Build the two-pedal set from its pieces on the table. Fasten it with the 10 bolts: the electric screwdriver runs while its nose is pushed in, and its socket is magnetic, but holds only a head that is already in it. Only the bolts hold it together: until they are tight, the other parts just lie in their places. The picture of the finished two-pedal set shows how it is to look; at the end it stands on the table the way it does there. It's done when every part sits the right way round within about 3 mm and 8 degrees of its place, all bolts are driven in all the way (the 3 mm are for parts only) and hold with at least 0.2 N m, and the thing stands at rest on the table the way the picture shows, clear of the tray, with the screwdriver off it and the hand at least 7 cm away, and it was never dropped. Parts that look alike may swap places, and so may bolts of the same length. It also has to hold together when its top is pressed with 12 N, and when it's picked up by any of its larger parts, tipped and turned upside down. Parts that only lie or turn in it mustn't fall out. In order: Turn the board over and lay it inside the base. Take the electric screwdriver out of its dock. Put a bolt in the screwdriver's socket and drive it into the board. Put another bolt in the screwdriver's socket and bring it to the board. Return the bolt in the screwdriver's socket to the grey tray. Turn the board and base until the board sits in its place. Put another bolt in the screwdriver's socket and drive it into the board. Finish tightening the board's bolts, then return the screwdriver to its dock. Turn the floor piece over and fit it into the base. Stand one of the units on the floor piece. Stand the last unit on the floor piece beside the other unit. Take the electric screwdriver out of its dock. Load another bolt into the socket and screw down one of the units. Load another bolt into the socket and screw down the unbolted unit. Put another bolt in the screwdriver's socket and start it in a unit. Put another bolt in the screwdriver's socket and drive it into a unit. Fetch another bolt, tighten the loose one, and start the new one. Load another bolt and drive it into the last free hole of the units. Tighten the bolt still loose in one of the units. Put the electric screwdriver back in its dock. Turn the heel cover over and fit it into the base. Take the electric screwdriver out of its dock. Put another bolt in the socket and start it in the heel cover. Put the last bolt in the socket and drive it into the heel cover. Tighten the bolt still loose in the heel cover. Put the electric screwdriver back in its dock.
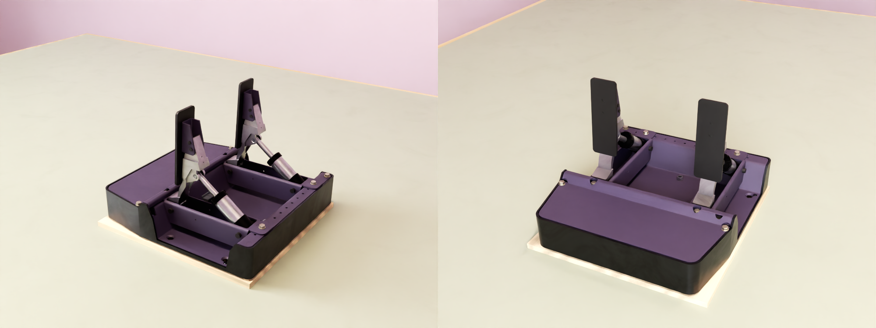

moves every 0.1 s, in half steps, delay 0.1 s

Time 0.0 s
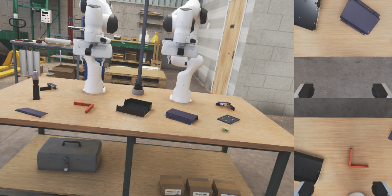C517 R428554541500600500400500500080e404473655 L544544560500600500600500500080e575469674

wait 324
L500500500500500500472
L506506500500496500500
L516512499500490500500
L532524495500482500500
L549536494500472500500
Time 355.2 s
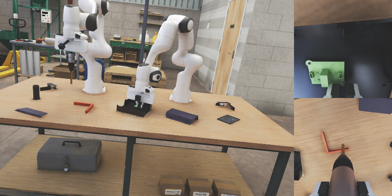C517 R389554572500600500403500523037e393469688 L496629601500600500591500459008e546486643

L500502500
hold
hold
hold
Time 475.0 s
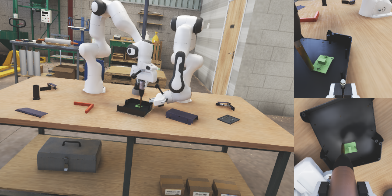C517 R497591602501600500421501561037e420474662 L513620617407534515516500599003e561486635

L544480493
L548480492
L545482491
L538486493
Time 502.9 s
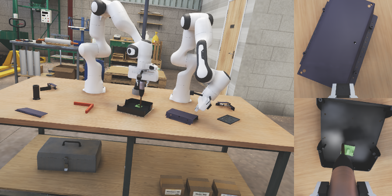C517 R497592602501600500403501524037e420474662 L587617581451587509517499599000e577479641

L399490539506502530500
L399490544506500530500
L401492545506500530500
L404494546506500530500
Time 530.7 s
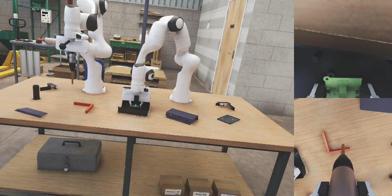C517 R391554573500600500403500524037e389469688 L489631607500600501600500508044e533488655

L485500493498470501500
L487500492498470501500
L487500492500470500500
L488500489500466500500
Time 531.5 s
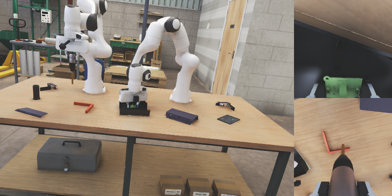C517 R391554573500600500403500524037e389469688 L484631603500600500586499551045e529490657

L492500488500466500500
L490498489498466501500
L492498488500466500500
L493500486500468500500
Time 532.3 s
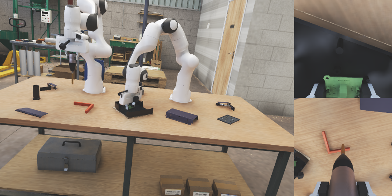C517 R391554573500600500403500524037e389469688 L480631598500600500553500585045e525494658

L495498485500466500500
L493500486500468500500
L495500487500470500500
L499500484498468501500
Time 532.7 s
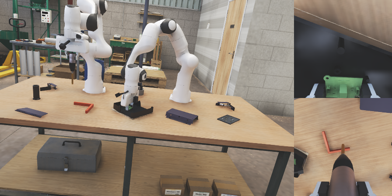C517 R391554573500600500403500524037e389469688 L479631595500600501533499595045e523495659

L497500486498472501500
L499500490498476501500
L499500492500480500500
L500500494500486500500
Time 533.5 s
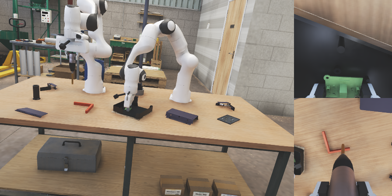C517 R391554573500600500403500524037e389469688 L479631591499600500510500600045e521497659

hold
hold
hold
hold
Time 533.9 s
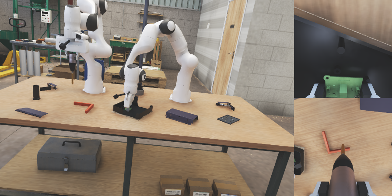C517 R391554573500600500403500524037e389469688 L479631591500600501510499600045e521497659

hold
hold
hold
hold
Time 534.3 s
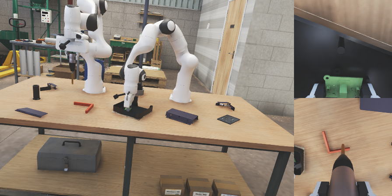C517 R391554573500600500403500524037e389469688 L479631591500600500510500600045e521497659

hold
hold
hold
L500500500500498500514
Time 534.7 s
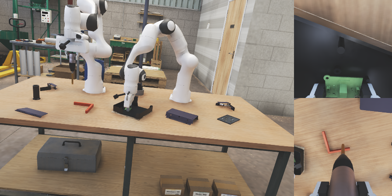C517 R391554573500600500403500524037e389469688 L479631591500600500510500600045e521497659

hold
hold
hold
L500500500
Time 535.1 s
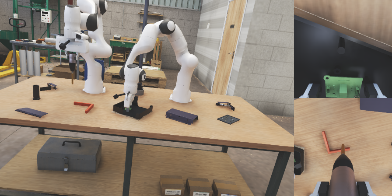C517 R391554573500600500403500524037e389469688 L479631591500600500509500600059e521497659

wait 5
L500498500
L500496500
L499490498
L500482500
L498472501
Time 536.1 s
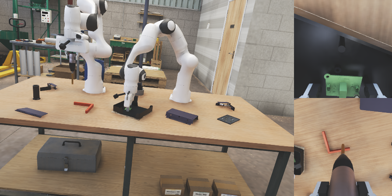C517 R391554573500600500403500524037e389469688 L478630591500600500509500600059e521496659

L498460501
L498452501
L500454500e518476521
L498462501
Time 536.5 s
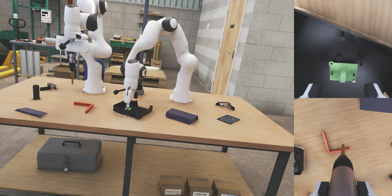C517 R391554573500600500403500524037e389469688 L478622591500600500509500600059e525492662

L498472501
L502484499
hold
hold
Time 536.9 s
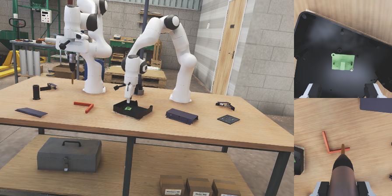C517 R391554573500600500403500524037e389469688 L478616591500600500509500600059e528489664

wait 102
L500500500500500500497
L500504500
L497508499500502500500
L497518499500506500497
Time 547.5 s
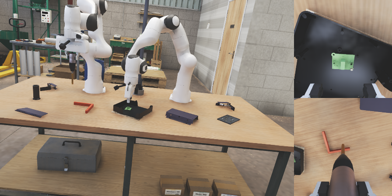C517 R391554573500600500403500524037e389469688 L478616591500600500509500600056e528489664

L496528501500508500500
L497534503500506500500
L498534501500506500500
L497528499
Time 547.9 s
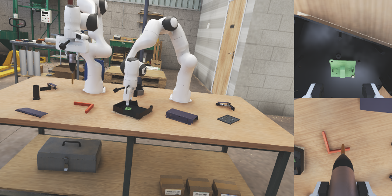C517 R391554573500600500403500524037e389469688 L477621592500600501514499599053e525492663

L499524498500502500500
L498520501500502500503
L501518502500500500503
L500512500500500500503
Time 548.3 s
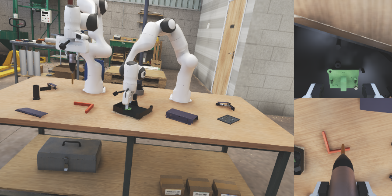C517 R391554573500600500403500524037e389469688 L477627591500600501516499599053e522495661

L501506497498500501497
L500506500
L501506502500500500500
L501504502500500500496
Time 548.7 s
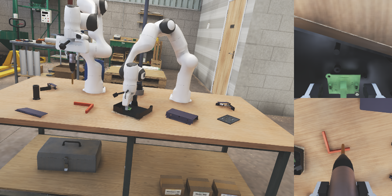C517 R391554573500600500403500524037e389469688 L477629591500600500516500599054e521496660

hold
hold
hold
hold
L500500500502500499497
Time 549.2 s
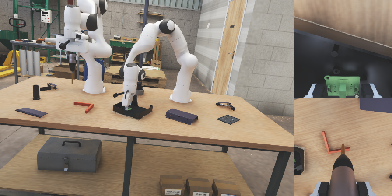C517 R391554573500600500403500524037e389469688 L477629592500600500516500599050e521497660

hold
L502502499500500500497
hold
L500500500500500500497
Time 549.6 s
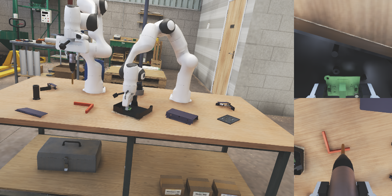C517 R391554573500600500403500524037e389469688 L477629592500600501516499599044e521497660

hold
L500500500500500500497
hold
L500500500500500500497
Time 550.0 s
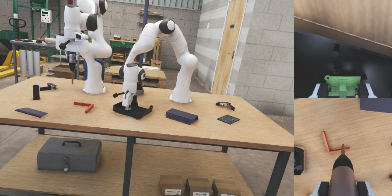C517 R391554573500600500403500524037e389469688 L477629591500600500516500599039e521497660

hold
hold
hold
hold
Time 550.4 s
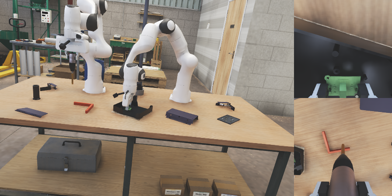C517 R391554573500600500403500524037e389469688 L477629591500600500516500599039e521497660

hold
hold
hold
hold
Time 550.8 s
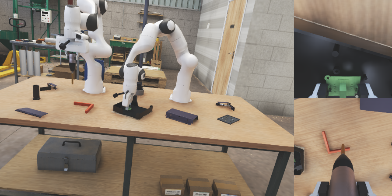C517 R391554573500600500403500524037e389469688 L477629591500600500516500599039e521497660

hold
hold
hold
hold
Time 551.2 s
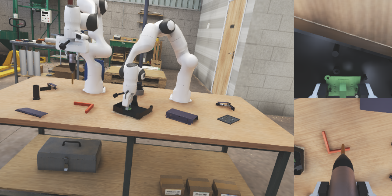C517 R391554573500600500403500524037e389469688 L477629591500600500516500599039e521497660

hold
hold
hold
hold
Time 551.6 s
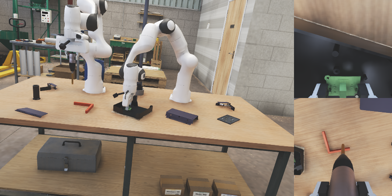C517 R391554573500600500403500524037e389469688 L477629591500600500516500599039e521497660

hold
hold
hold
hold
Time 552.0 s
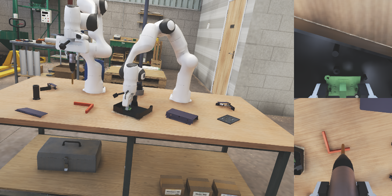C517 R391554573500600500403500524037e389469688 L477629591500600500516500599039e521497660

hold
hold
hold
hold
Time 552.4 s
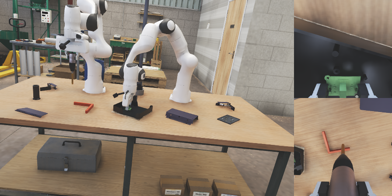C517 R391554573500600500403500524037e389469688 L477629591500600500516500599039e521497660

hold
hold
hold
hold
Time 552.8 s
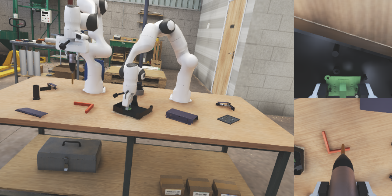C517 R391554573500600500403500524037e389469688 L477629591500600500516500599039e521497660

hold
hold
hold
hold
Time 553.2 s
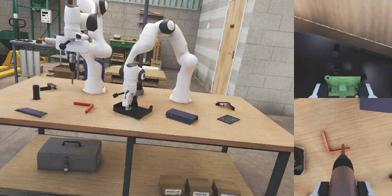C517 R391554573500600500403500524037e389469688 L477629591500600500516500599039e521497660

hold
hold
hold
hold
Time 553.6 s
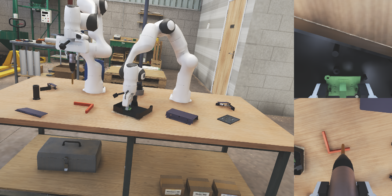C517 R391554573500600500403500524037e389469688 L477629591500600500516500599039e521497660

hold
hold
hold
hold
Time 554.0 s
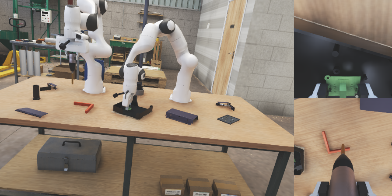C517 R391554573500600500403500524037e389469688 L477629591500600500516500599039e521497660

hold
hold
hold
hold
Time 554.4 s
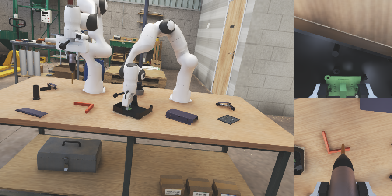C517 R391554573500600500403500524037e389469688 L477629591500600500516500599039e521497660

hold
hold
hold
hold
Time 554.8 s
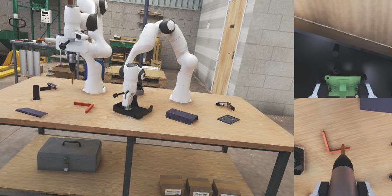C517 R391554573500600500403500524037e389469688 L477629591500600500516500599039e521497660

hold
hold
hold
hold
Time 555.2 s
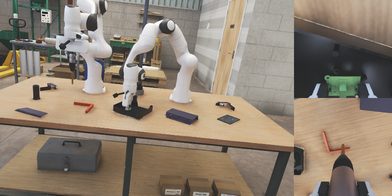C517 R391554573500600500403500524037e389469688 L477629591500600500516500599039e521497660

hold
hold
hold
hold
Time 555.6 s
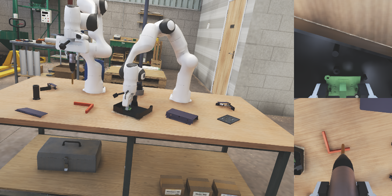C517 R391554573500600500403500524037e389469688 L477629591500600500516500599039e521497660

hold
hold
hold
hold
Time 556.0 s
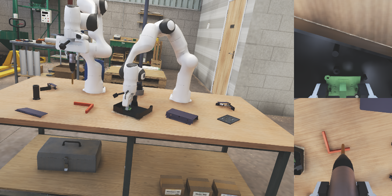C517 R391554573500600500403500524037e389469688 L477629591500600500516500599039e521497660

L500500500500500500490
L500500500500500500490
L500500500500500500490
hold
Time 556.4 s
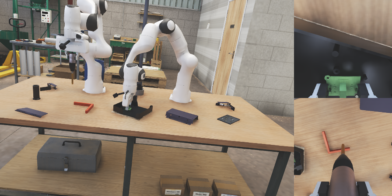C517 R391554573500600500403500524037e389469688 L477629591500600500516500599039e521497660

hold
L501500502500502500500
L501498502500504500500
L501498502500508500500
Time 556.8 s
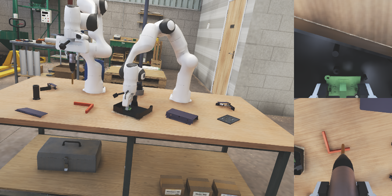C517 R391554573500600500403500524037e389469688 L477629591500600500516499599039e521497660

L498498501500510500500
L498498501500512500500
L498498501500514500500
L498498501500514500500
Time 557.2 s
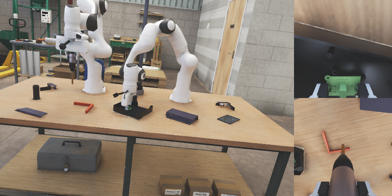C517 R391554573500600500403500524037e389469688 L477629592501600500523499597039e521496660

L498498501500512500500
L498498501500512500500
L499498503500514500500
L499498503501514502500
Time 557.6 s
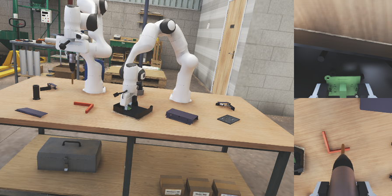C517 R391554573500600500403500524037e389469688 L477629592501600500531499595039e522496659

L497498503501514502500
L497500503500514500500
L496500501500512500500
L498500501500510500500
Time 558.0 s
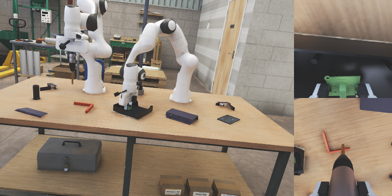C517 R391554573500600500403500524037e389469688 L477629593500600500540500592039e522496659

L498500501
L498500501500504500500
hold
hold
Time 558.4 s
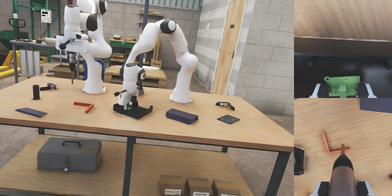C517 R391554573500600500403500524037e389469688 L477629593500600500543500590039e522496659

hold
hold
hold
hold
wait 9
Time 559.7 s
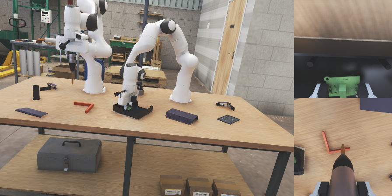C517 R391554573500600500403500524037e389469688 L476629593500600500544500590039e523496658

hold
hold
hold
hold
hold
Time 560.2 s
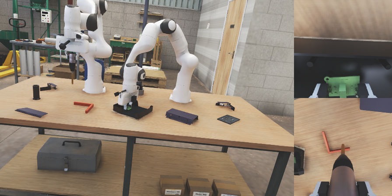C517 R391554573500600500403500524037e389469688 L476629593500600500544500590039e522496658

hold
hold
hold
hold
